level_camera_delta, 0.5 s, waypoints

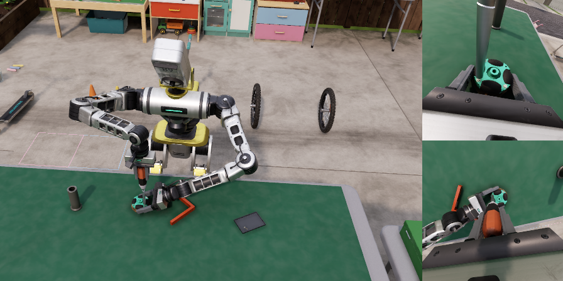R -224 1084 1119, 0 100 0, -100 0 9, 30. L -245 1271 1143, -90 44 -3, -3 1 100, 78. Base. Camera 1286, 3 62 78, 100 -5 0

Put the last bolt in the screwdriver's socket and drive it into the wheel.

R499478499500501500470 L501499499500500500526
